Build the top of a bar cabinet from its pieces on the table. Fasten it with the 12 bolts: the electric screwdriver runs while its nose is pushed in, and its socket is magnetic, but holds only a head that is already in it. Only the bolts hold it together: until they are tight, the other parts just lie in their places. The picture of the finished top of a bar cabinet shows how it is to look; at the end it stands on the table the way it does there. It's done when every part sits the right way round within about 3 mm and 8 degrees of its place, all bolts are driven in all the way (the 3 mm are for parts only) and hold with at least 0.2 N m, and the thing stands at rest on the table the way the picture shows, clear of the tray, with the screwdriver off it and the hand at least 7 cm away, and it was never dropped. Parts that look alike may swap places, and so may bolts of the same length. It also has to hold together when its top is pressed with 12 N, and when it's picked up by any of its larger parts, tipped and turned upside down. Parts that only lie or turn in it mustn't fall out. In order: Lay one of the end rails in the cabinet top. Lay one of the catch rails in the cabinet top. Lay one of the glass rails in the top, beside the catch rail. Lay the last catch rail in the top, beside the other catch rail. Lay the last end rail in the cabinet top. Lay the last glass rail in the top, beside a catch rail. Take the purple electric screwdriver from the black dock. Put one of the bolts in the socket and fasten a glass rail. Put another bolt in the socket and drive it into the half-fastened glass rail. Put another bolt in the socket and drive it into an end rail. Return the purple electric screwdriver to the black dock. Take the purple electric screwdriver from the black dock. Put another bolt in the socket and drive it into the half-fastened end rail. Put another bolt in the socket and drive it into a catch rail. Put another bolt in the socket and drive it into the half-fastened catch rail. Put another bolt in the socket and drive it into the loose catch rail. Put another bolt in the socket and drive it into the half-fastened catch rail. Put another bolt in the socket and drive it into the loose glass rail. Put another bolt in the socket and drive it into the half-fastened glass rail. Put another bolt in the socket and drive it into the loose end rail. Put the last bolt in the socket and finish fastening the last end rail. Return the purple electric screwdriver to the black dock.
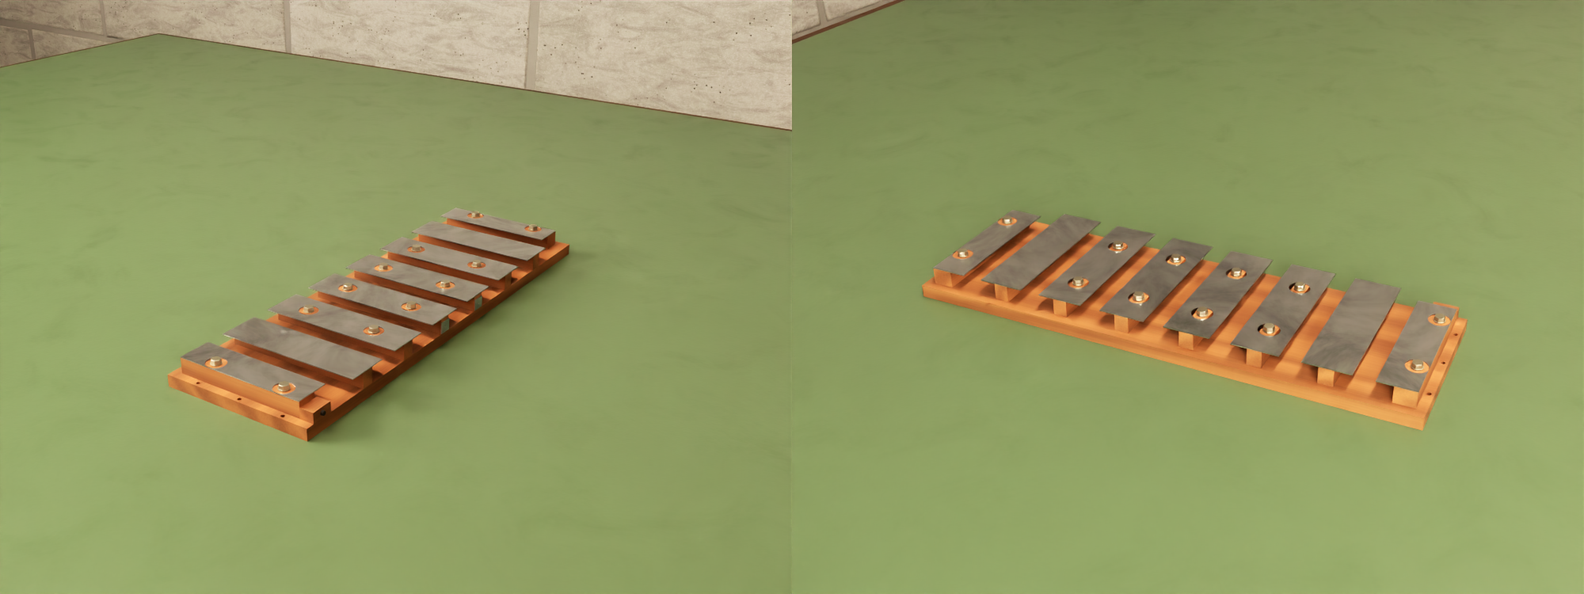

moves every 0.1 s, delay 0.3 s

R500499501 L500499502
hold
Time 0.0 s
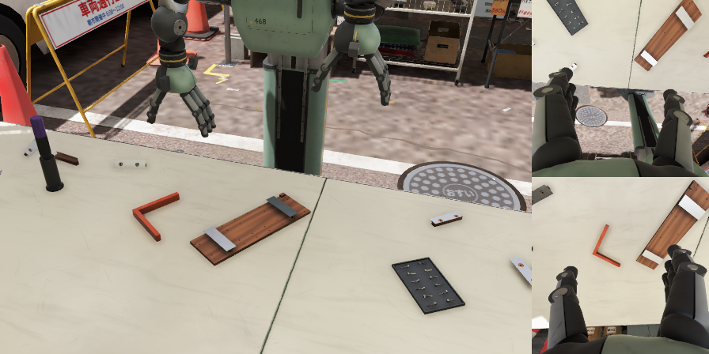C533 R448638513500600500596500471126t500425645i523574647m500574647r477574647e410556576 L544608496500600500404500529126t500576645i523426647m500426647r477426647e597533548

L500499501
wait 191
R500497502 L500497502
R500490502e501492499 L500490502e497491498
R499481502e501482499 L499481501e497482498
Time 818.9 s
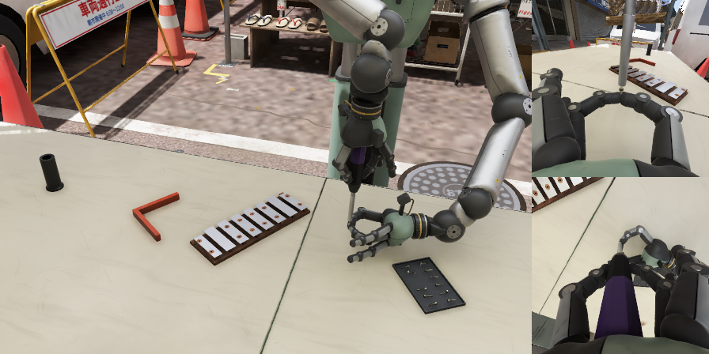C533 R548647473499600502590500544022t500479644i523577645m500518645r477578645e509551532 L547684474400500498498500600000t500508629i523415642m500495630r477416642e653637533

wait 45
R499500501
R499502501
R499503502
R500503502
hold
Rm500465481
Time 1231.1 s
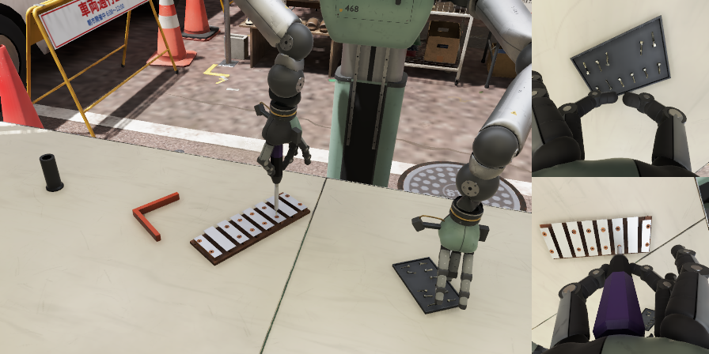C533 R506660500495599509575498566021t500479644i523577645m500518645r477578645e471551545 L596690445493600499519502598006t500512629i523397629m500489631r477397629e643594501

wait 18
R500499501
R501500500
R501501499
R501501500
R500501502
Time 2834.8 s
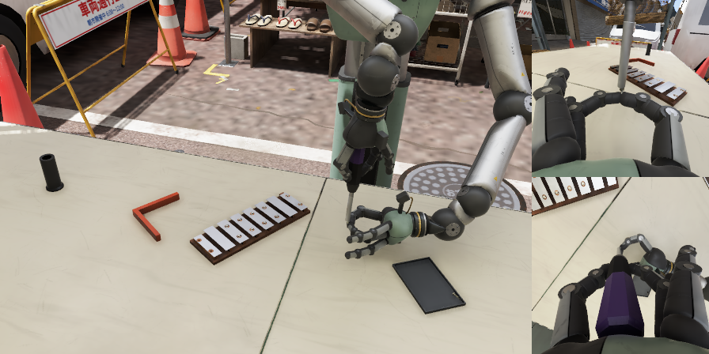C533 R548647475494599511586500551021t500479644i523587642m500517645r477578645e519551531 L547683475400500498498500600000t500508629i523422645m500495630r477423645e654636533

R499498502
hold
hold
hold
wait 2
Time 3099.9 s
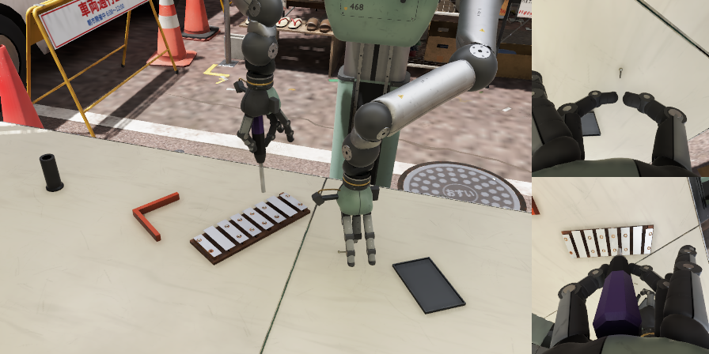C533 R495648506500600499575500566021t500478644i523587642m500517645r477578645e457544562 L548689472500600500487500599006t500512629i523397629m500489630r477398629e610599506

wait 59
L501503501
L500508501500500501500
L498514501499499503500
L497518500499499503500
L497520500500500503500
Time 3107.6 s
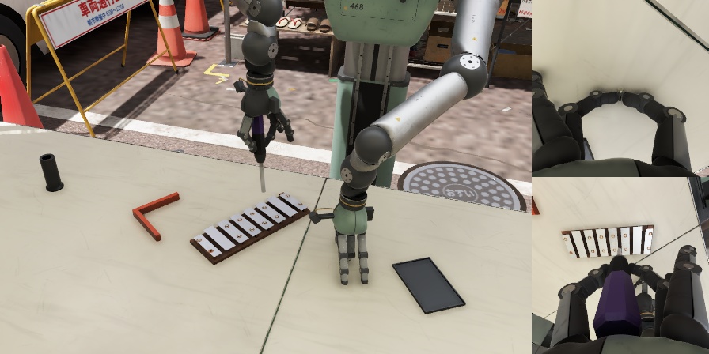C533 R496648506500600499575500566021t500478644i523587642m500517645r477578645e457544562 L545703472494600499487500599000t500510628i523397629m500492630r477398629e608605510

L503500502t500501500i500501501m500502499
L502498502t500499498i500503503m500504497r500504503
L502495502i500505504r500506505
L502490501t500497498i500506505m500505497r500506505
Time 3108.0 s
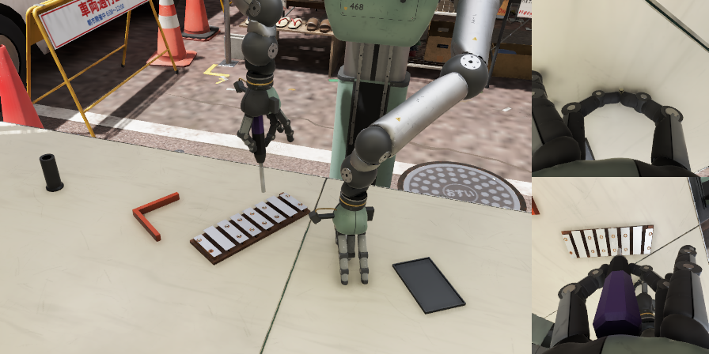C533 R496648506500600499575500566021t500478644i523587642m500517645r477578645e457544562 L545702472494600499487500599000t500508629i523398629m500494631r477398629e608605509

L502486501t500496498i500506505m500506497r500506505e502491495
L502485501i500506505r500506505
L502486501i500507505m500507496r500507505
L501491501t500496498i500507504r500507504
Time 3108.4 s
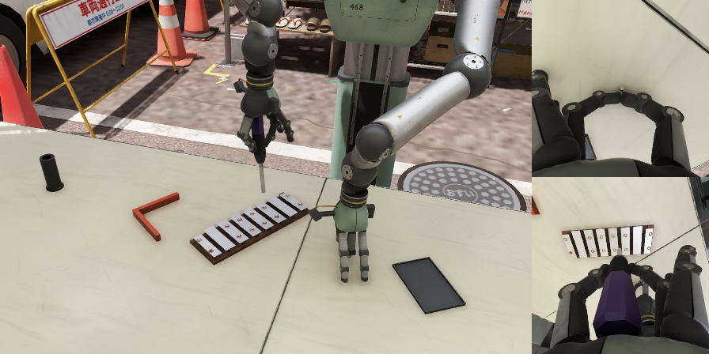C533 R496648506500600499575500566021t500478644i523587642m500517645r477578645e457544562 L546699472494600499487500599000t500509628i523403634m500494630r477404635e610603508

Li500507504r500505503
Li500507504r500506504
Li500507504r500507504
Li500507504r500505503
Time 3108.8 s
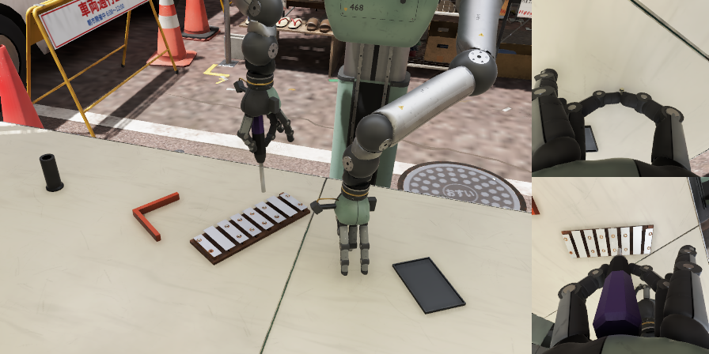C533 R496648506500600499575500566021t500478644i523587642m500517645r477578645e457544562 L546696472494600499487500599000t500509628i523412640m500494630r477412640e611602507

Li500506503r500502501
Lr500502501
hold
hold
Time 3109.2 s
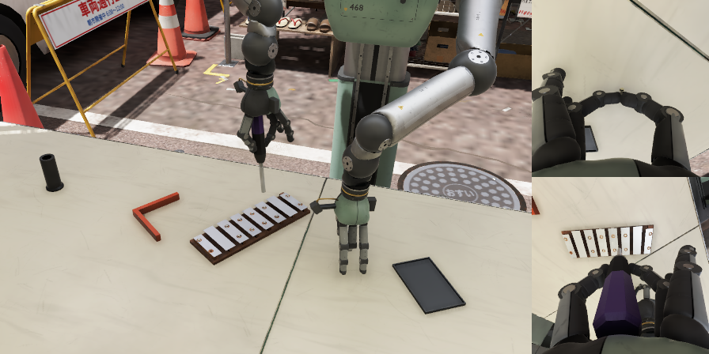C533 R496648506500600499575500566021t500478644i523587642m500517645r477578645e457544562 L546696472494600499487500599000t500509628i523420644m500494630r477418643e611602507

Li500501500
Lr500501500
hold
Lr500501500
Lr500502501
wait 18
Lm500506497
hold
hold
hold
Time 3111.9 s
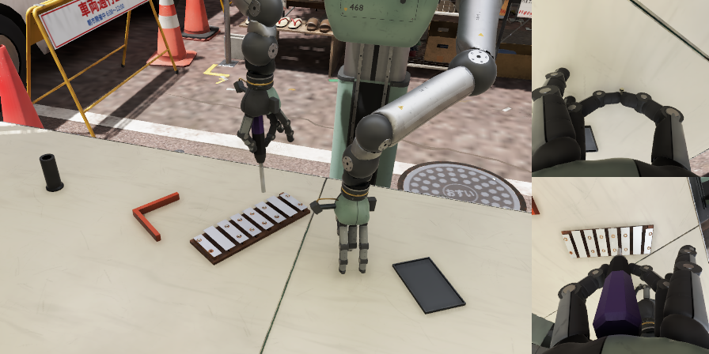C533 R496648506500600499575500566021t500478644i523587642m500517645r477578645e457544562 L546696472494600499487500599000t500509628i523422645m500494630r477422645e611602507

Lt500497498
hold
hold
hold
hold
hold
hold
Lm500505497
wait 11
R502498501 L502499501500500501500
R505498499 L502495502500500503500
R509497496501501501500 L503491502500500507500
R515496493 L503488502500501516500
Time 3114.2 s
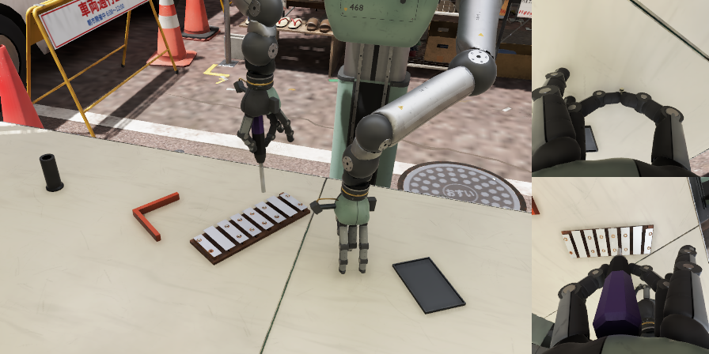C533 R496648506500600499575500566021t500478644i523587642m500517645r477578645e457544562 L546696472494600499487500599000t500509629i523422645m500495630r477422645e611602507

R522496489501502501500e520497480 L504487503500502526500
R526495486502503502500 L505488504500503537500e584535515
R527493484502502502500 L505489504499503545500
R526493483502502502500 L506491503498502549500
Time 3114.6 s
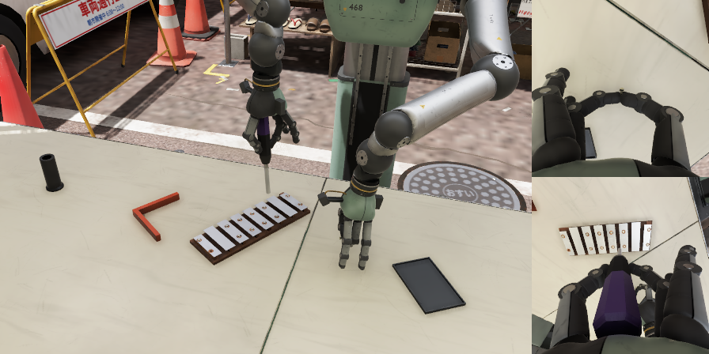C533 R501647503499600501577500564021t500478644i523587642m500517645r477578645e462543557 L546691473471596499489498599000t500509629i523422645m500495630r477422645e631606506

R525493483502502502500 L503491502497502553500
R525494484502503501500 L503494501496502551500
R525493484502503501500 L503496501496501545500
R526494483502502502500 L502497501497500535500m500506497
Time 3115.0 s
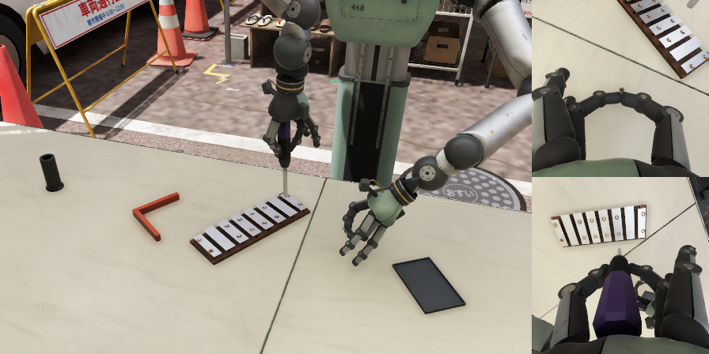C533 R513645495496600505579500562021t500478644i523587642m500517645r477578645e475543547 L546686474416554499496495600000t500509628i523422645m500495630r477422645e661624522

R527494484502502502500 L501498502498500524500
R528495485502503502500e540502483 L501499502499500513500
R527497486502503502500e542501485 L500499502
R527498485e544500488
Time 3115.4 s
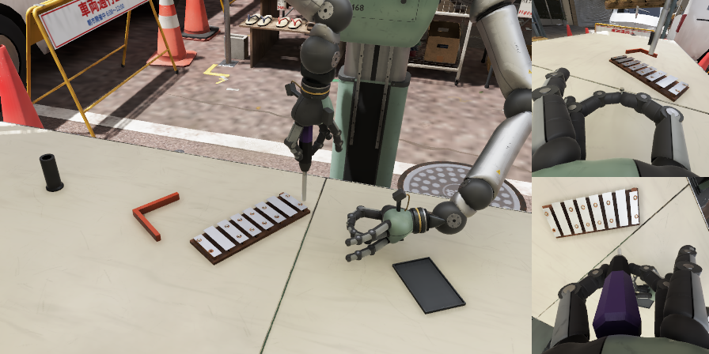C533 R525643488494599508581500559021t500478644i523587642m500517645r477578645e490544539 L547684474400504499499499600000t500508628i523422645m500495630r477422645e657634531

R526499484500501501500 L499499502500499501500
R524501484
R523503486500500500500 L499499501500500500500
R520505489
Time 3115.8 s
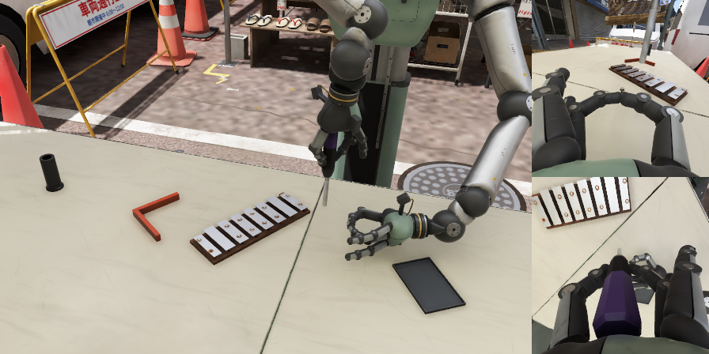C533 R536642482492599511583500556021t500478644i523587642m500517645r477578645e503543535 L547684474400500498498500600000t500508628i523422645m500495630r477422645e655635531

R515505492
R508504496 Lm500505496
R503502500
R500500501
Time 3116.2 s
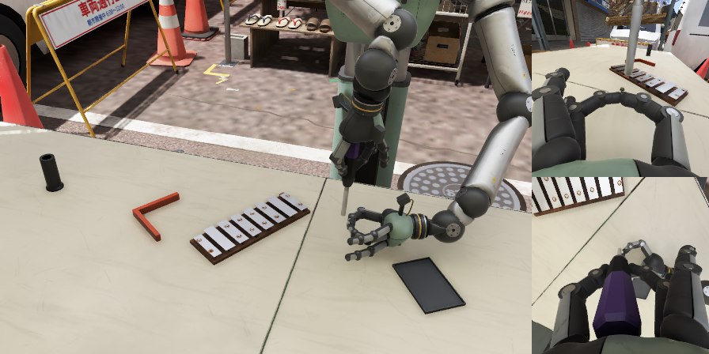C533 R547645475492599512583500556021t500478644i523587642m500517645r477578645e521549532 L547684474400499498498499600000t500508628i523422645m500495630r477422645e655636531

L500498502
hold
hold
hold
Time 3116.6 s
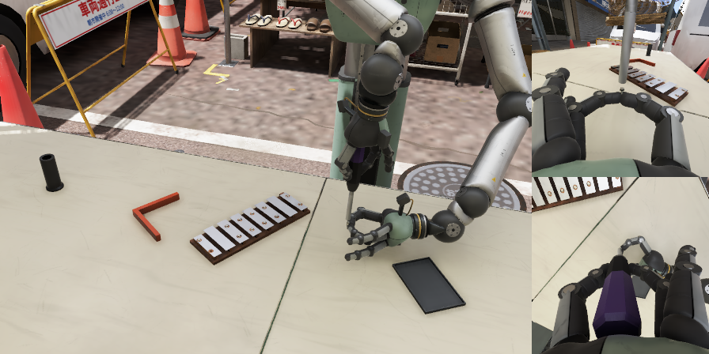C533 R547646474492599511583501556021t500478644i523587642m500517645r477578645e522551532 L547684474400499498498499600000t500508628i523422645m500495630r477422645e655636531

L499499501
hold
Lt500497499
hold
hold
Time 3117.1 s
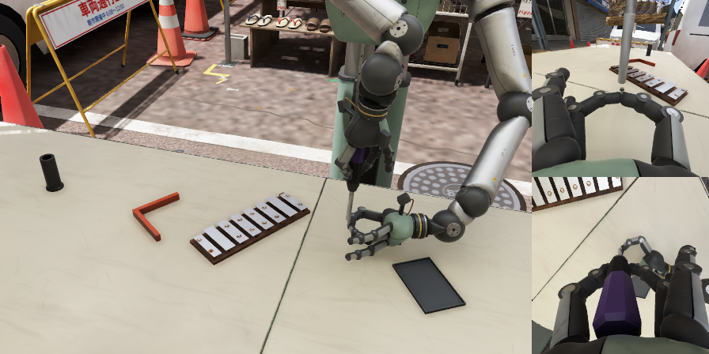C533 R548646474492599511583501556021t500478644i523587642m500517645r477578645e522551532 L547684474400499498498499600000t500508628i523422645m500495630r477422645e655636531

Lm500506496
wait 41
R499500502500499500500
R499502503500496500500
R500504503500496499500
R500504502 Lm500507495
R499503501 Lt500498499
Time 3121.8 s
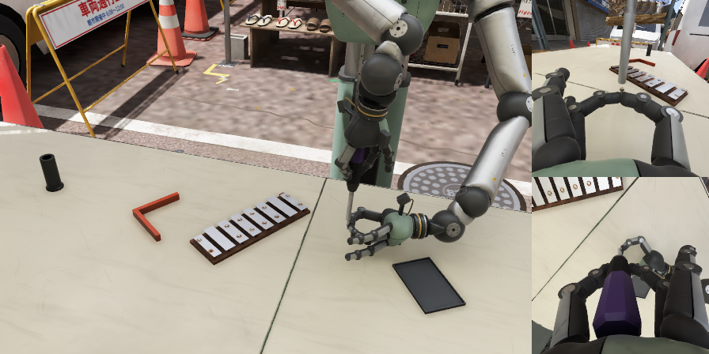C533 R547646474492599511582501557021t500478644i523587642m500517645r477578645e522551532 L547684474400499498498499600000t500508628i523422645m500495630r477422645e655636531

hold
Rm500466481
hold
hold
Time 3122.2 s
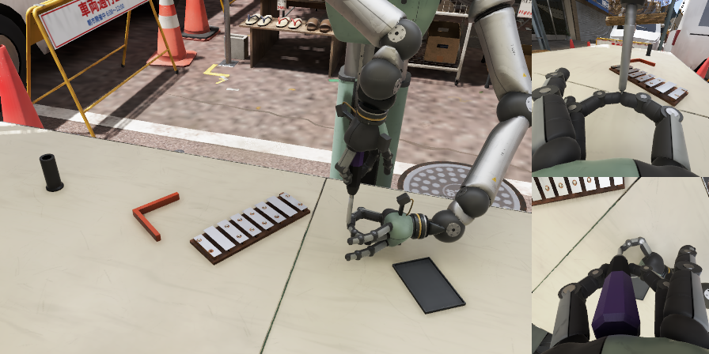C533 R547648474492599511581500559021t500478644i523587642m500517645r477578645e522552531 L547684474400500498498499600000t500508628i523422645m500495630r477422645e655636531

hold
Lm500505496
Lt500497498i500499500m500504498r500499499
hold
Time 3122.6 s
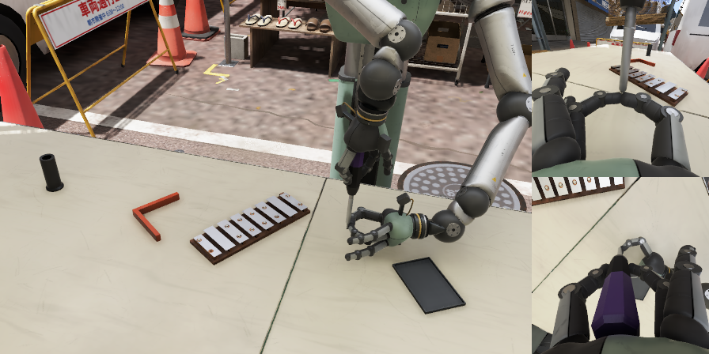C533 R548649474492599511581500559021t500478644i523587642m500517645r477578645e522552531 L547684474400499498498499600000t500508628i523422645m500497629r477422645e655636531

Lr500500499
Lt500497499i500501500r500501500
hold
hold
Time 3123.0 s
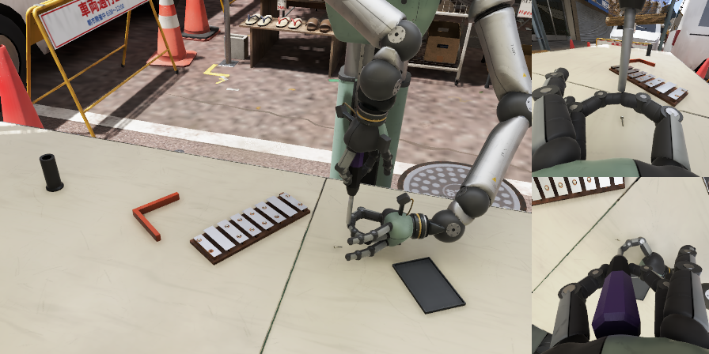C533 R548649474492599511581500559021t500478644i523587642m500517645r477578645e522552531 L547684474400499498498499600000t500508628i523421645m500497629r477422645e655636531

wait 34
R499497503
R499496503
R499496502
hold
hold
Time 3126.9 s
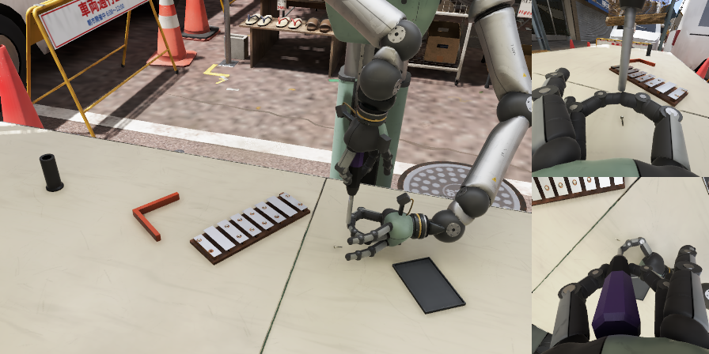C533 R548648474492599511581500559021t500478644i523587642m500517645r477578645e522552531 L547684474400499498498499600000t500507628i523423645m500496630r477422645e655636531

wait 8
R500496502
R500494502
R499494502
R499494502
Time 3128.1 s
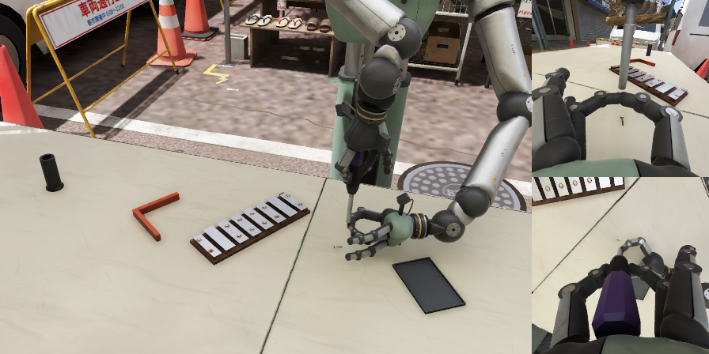C533 R547648474492599511581500559021t500478644i523587642m500517645r477578645e522551531 L547684474400499498498499600000t500507628i523423645m500496630r477422645e655636531

R499494502
R499495502
R499496502
hold
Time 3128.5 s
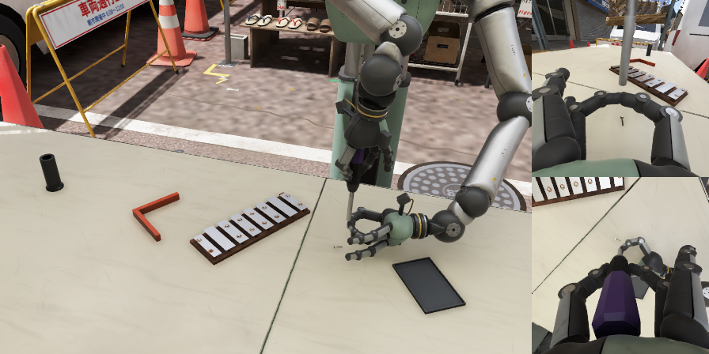C533 R548646474492599511581500559021t500478644i523587642m500517645r477578645e522550532 L547684474400499498498499600000t500507628i523423645m500496630r477422645e655636531

hold
hold
hold
hold
